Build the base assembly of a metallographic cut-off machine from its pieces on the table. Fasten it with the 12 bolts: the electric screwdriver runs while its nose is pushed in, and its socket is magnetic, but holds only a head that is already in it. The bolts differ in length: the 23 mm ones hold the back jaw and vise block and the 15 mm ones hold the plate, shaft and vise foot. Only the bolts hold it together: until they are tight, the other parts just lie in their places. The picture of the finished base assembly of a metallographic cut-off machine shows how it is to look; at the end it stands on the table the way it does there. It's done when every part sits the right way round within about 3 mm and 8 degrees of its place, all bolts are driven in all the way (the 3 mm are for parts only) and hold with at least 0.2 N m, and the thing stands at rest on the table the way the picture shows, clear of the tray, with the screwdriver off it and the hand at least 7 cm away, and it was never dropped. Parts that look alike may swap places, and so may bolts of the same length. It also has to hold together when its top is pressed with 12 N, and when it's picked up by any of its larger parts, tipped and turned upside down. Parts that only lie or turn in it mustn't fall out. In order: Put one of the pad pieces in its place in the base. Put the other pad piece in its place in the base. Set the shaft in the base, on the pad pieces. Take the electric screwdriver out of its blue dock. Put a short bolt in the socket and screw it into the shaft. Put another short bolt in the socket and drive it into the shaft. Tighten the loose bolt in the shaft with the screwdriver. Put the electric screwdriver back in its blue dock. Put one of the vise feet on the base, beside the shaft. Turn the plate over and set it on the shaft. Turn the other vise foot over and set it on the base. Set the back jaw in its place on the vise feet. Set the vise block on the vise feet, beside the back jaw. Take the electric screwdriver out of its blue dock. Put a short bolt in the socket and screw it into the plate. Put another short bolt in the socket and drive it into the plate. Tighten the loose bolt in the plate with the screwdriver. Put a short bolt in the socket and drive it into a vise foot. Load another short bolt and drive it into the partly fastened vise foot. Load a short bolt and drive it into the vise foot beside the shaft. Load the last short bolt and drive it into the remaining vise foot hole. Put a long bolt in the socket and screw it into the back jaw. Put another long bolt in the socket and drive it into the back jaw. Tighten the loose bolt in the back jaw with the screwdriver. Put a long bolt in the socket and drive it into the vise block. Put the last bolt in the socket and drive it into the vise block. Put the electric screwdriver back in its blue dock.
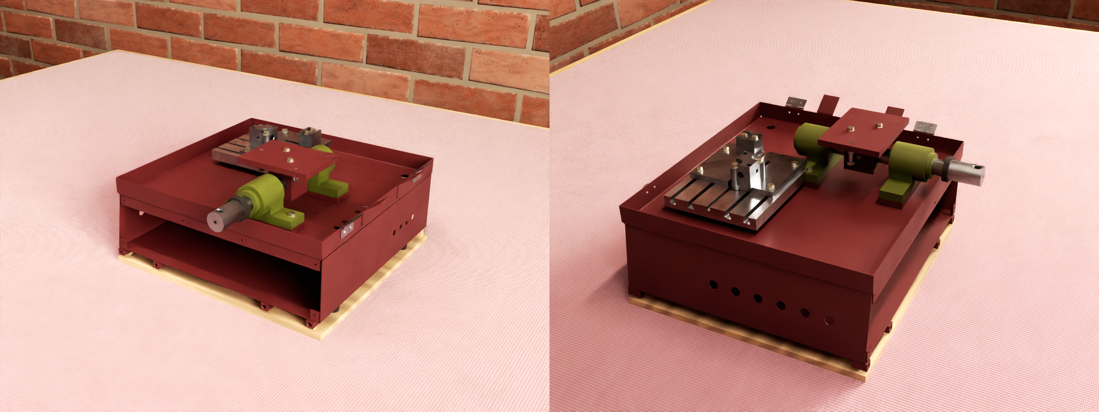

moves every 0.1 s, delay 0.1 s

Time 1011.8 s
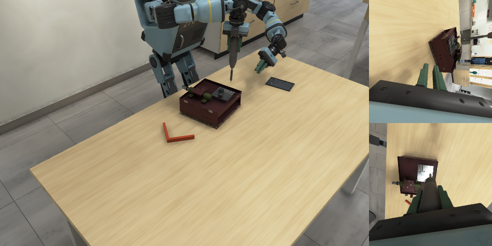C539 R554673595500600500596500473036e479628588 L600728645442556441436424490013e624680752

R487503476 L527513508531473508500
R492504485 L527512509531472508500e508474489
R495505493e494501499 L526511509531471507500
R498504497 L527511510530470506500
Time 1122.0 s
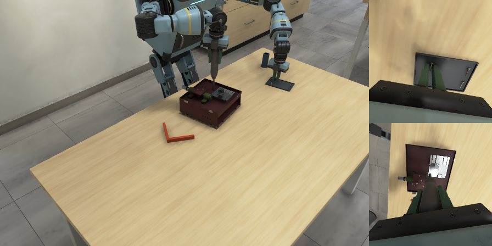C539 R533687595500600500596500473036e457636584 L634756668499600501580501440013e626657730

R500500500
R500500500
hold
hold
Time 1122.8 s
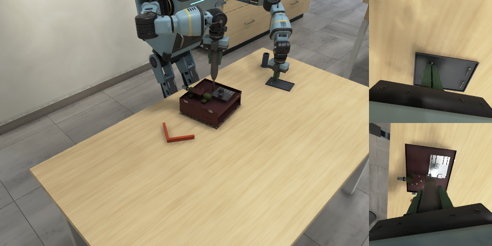C539 R533688595500600500596500473036e457637584 L634757668499600501580501440002e626657730

R499499499
R500498498
hold
R502498500
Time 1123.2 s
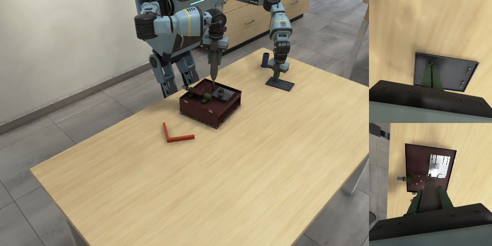C539 R533688595500600500596500473036e457637584 L634757668499600501580501440002e626657730

hold
R501499501
hold
hold
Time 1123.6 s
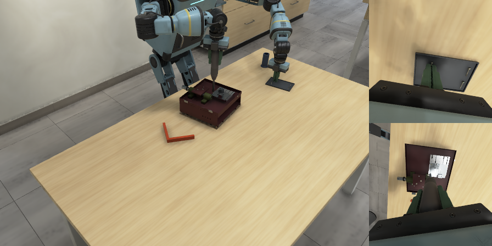C539 R533688595500600500596500473036e457637584 L634757668499600501580501440002e626657730

hold
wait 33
R500499500
R500501500
R500503501
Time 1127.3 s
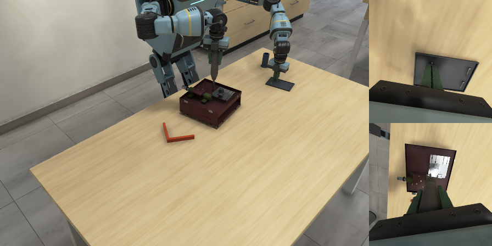C539 R533688595500600500596500473036e457637584 L634757668499600501580501440002e626657730

R500503501
R500503501
R500504500
R500503500
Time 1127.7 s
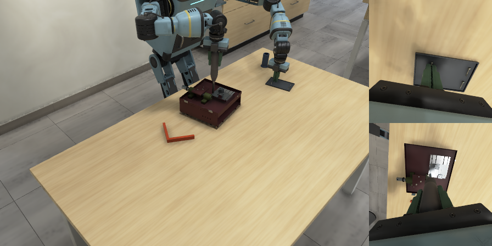C539 R533690595500600500596500473036e457638584 L634757668499600501580501440002e626657730

R500503500
Re499498499
R500503499 Le502498500
hold
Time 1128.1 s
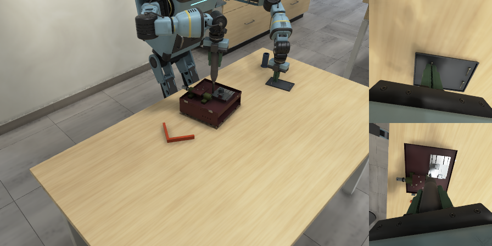C539 R533691595500600500596500473036e457638584 L634757668500600501580501440002e626657730

R500500500
L499502500500500500500
hold
hold
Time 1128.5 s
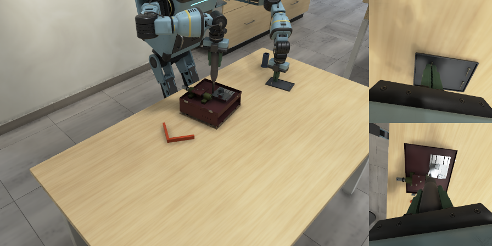C539 R533690595500600500596500473036e457637584 L634757668500600500580500440002e626657730

hold
R499503500
hold
hold
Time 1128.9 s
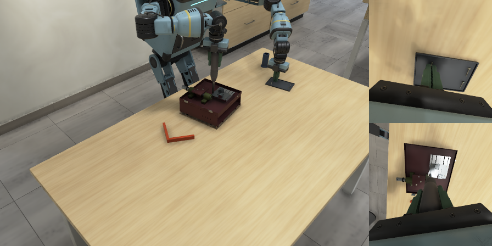C539 R533690595500600500596500473036e457637584 L634757668500600500580500440002e626656730

R500503500
hold
R500503500
R500503500
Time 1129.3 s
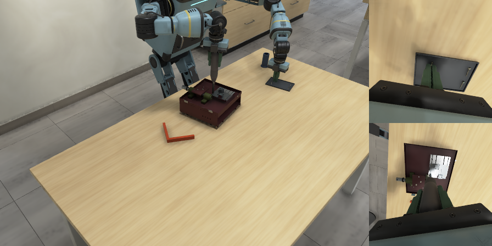C539 R533691595500600500596500473036e457637584 L634757668500600500580500440002e626656730

hold
hold
hold
hold
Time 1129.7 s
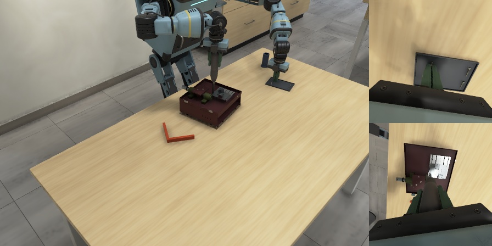C539 R533691595500600500596500473036e457637584 L634757668500600500580500440002e626657730

R500503500
hold
hold
hold
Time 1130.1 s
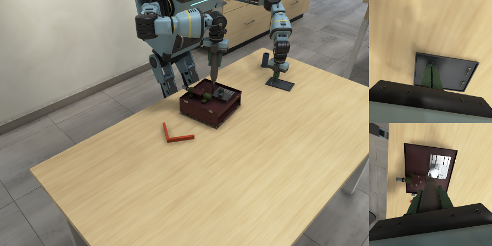C539 R533691595500600500596500473036e457637584 L634757668500600500580500440002e626657730

hold
hold
hold
hold
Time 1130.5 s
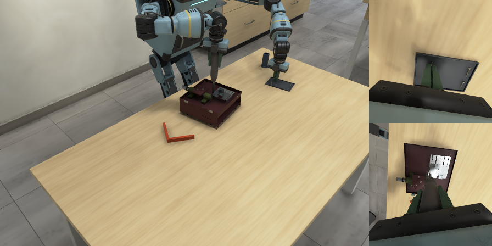C539 R533691595500600500596500473036e457637584 L634757668500600500580500440002e626657730

hold
hold
hold
hold
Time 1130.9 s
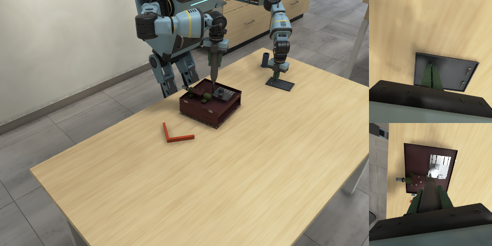C539 R533691595500600500596500473036e457637584 L634757668500600500580500440002e626657730

hold
hold
hold
L501499500
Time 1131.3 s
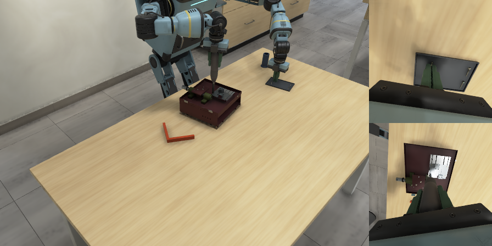C539 R533691595500600500596500473036e457637584 L634757668500600500580500440002e626657730

L501489499500501500500
L499477498499504501500
L491470494494514504500
L481470491490526508500
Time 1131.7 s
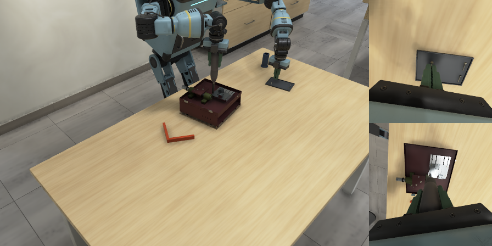C539 R533691595500600500596500473036e457637584 L633750667499600498577500436002e627654731

L476477488486534509500
L475487487484537509500
R500503499 L475492487481538507500
L476490486479537505500
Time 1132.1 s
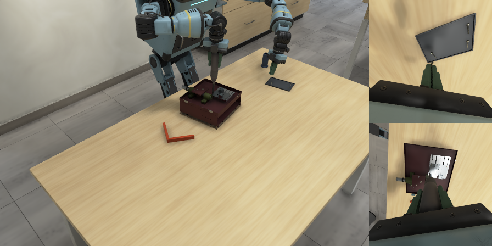C539 R533691595500600500596500473036e457637584 L623741662481597482536490407002e629653740

L476489487477536502500
L475489487475535501500
L474489487473533499500
L475489487471531496500
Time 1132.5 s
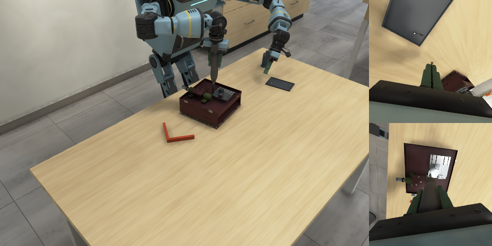C539 R533691595500600500596500473036e457637584 L612736656464586464487457411002e630659747

L475489487470530494500
L476488487469529494500
L476488486468528494500
R500503500 L475489486467527493500
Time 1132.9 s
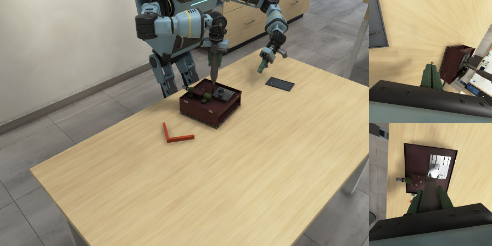C539 R533691595500600500596500473036e457637584 L602731650451569447450428453002e628668753

L474489487466525492500
L474488488465523491500
R499503500 L475487488464520489500
L475487488462518488500e485530501
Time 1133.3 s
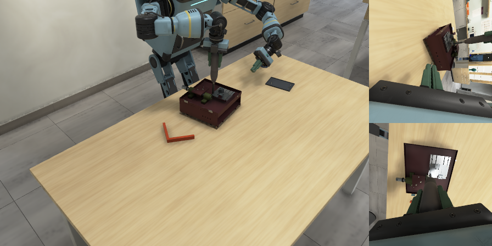C539 R533691595500600500596500473036e457637584 L590726645437547438433427513002e624682754

L475487488461515488500
R500503500 L477488489461512487500
L478488489462509487500
L480488488463506488500
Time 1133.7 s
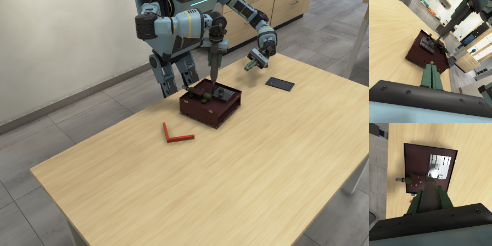C539 R533691595500600500596500473036e457637584 L580720640430521432430463561002e616695754

L485491490470503490500
L490494493479502493500
R500503500 L494497497489501496500
hold
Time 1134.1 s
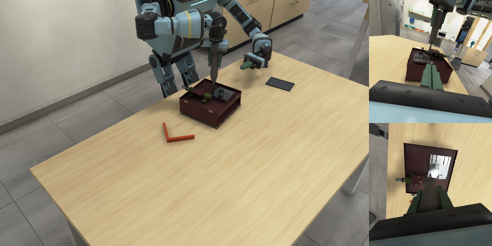C539 R533691595500600500596500473036e457637584 L574716636428503431430498572002e606707751

hold
R500503499
hold
R500503500
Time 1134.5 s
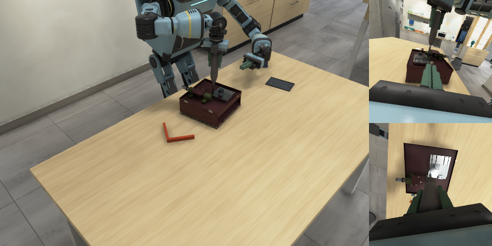C539 R533692595500600500596500473036e457638584 L574716636428503430430499572002e606708751

hold
R499503500
R499503500
hold
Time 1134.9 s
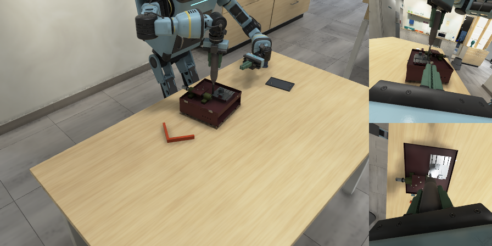C539 R533692595500600500596500473036e457638584 L574716636428503430430499572002e606708751

R499503500
hold
hold
R499504500
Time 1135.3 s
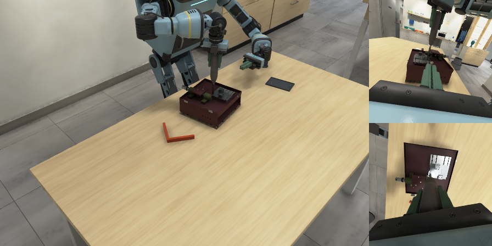C539 R533692595500600500596500474036e457638584 L574716636428503430430499572002e606708751

hold
hold
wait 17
R499498500
R499487500
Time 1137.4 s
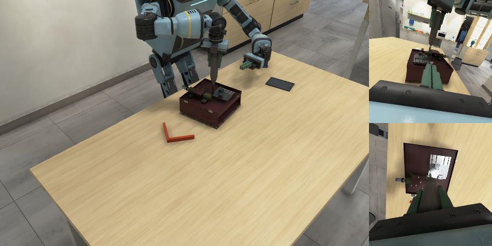C539 R533692595500600499596499473036e457638584 L574716636428503430430499572002e606708751

R504477505
R515468513 L500499500
R527470523
R534479531
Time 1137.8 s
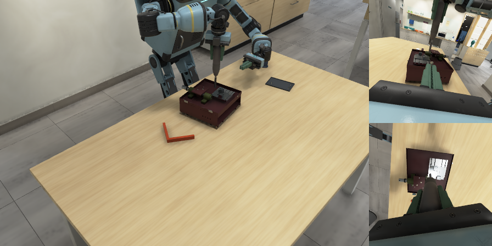C539 R537682599500600500596500473036e460634584 L574716636428503430430499572002e606708751

R537485536e543486508
R536486536 Le501499500
R536485535
R537482537
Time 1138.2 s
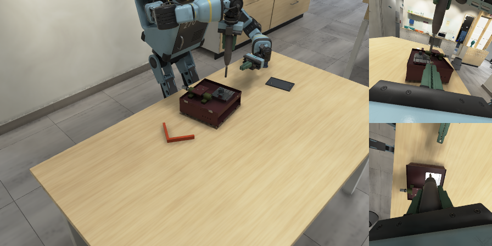C539 R553675614500600500596500473036e478628588 L574716636428503430430500572002e606708751

R536490538
R535486537
R530487532
R521491522
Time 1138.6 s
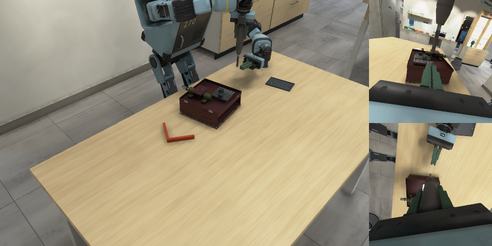C539 R568669630500600500596500473036e497623597 L574716636428503430430499572002e606707751

R514494513
R509495507
R505496505
R504497504
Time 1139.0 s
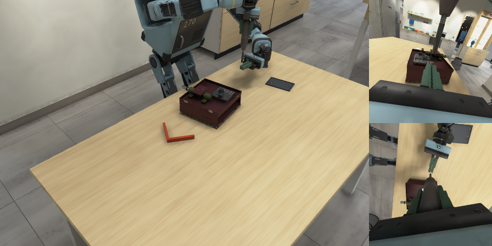C539 R574667636500600500596500473036e505622602 L574716636428503430430499572002e606707751

R503498503
hold
hold
hold
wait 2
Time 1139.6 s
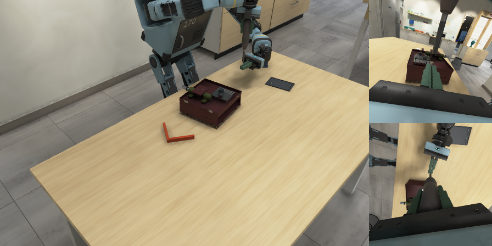C539 R575667637500600500596500473036e506622603 L574716636428503430430499572002e606707751

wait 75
R499500500
R499502500
R499505500
R499506500
R499506500
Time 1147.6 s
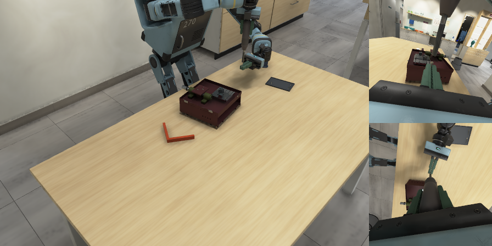C539 R575669637500600500596500473036e506623603 L574716636428503430430499572002e606707751

R500504500
R500503500 L500499500
R500502500
R499503500
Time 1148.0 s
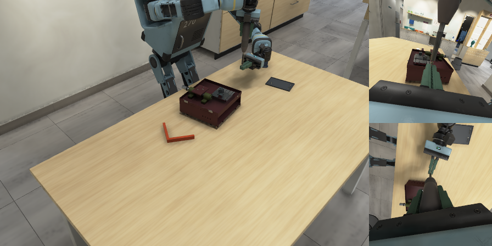C539 R575671637500600500596500473036e506624602 L574716636428503430430499572002e606707751

R499504500
R499506500
R500507500
hold
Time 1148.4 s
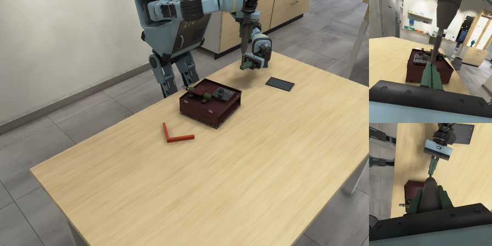C539 R574673636500600500596500473036e506625602 L574717636428504430430499572002e606707751

R500503500
hold
hold
R500501500
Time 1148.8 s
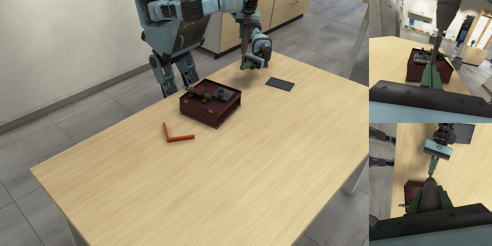C539 R575674636500600500596500473036e506625602 L574717636428504430430499572002e606707751

R500499500
R500499500
hold
hold
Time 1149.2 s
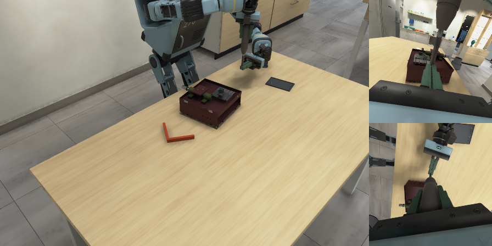C539 R575674636500600500596500473036e506625602 L574716636428504430430499572002e606707751

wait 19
R500503500 L500499500498500502500
R500505500 L500499500497500503500
R500505500 L500498500497500503500
hold
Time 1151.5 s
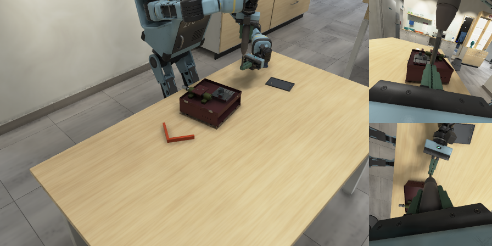C539 R575674636500600500596500473036e506626602 L574717636428501430430499572002e605708751

hold
hold
R499499500
R499497499e498495500
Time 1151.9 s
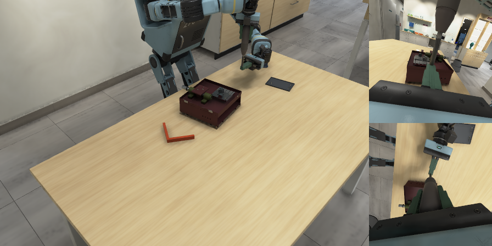C539 R575675636500600500596500473036e506626602 L574717636428500430430499572000e604709751

R500497499
R500498500
hold
hold
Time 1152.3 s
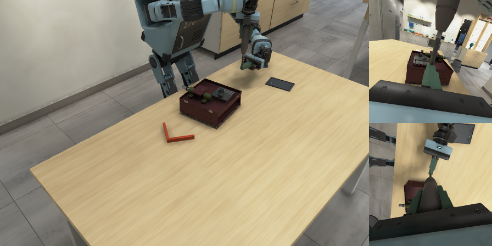C539 R575674636500600500596500473036e506625602 L574716636428499430430500572000e605709751

hold
hold
hold
hold
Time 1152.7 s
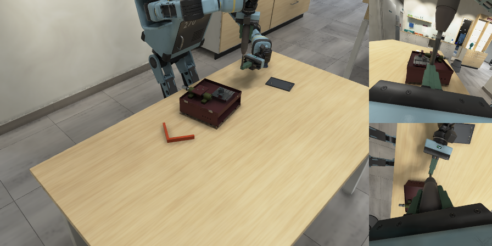C539 R575674636500600500596500473036e506625602 L574716636428499430430500572000e605709751

hold
hold
hold
hold
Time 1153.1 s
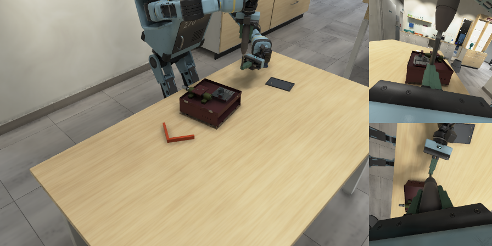C539 R575674636500600500596500473036e506625602 L574716636428499430430500572000e605709751

hold
hold
hold
hold
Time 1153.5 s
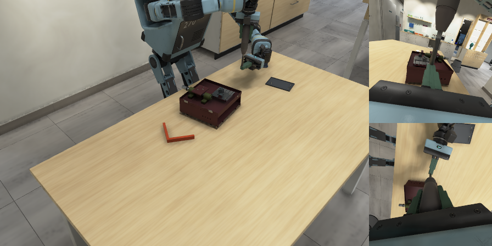C539 R575674636500600500596500473036e506625602 L574716636428499430430499572000e605709751

hold
hold
hold
hold
hold
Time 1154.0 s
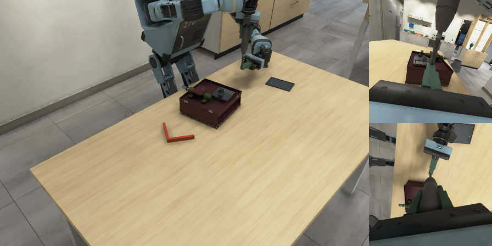C539 R575674636500600500596500473036e506625602 L574716636428499430430499572000e605709751

hold
hold
R500499501 L500501500500500500514
L500501500500500500513
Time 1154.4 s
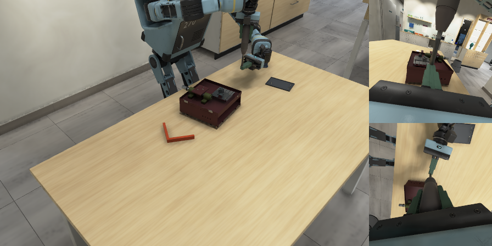C539 R575674636500600500596500473036e506625602 L574716636428499430430499572000e605709751

hold
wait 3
R500498500
R500496500
R499494501
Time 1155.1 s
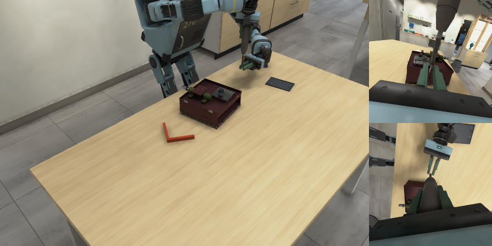C539 R575674636500600500596500473036e506625602 L574716636428499430430499572013e605710751

R499488501
R499481500
R500478500
R500480500
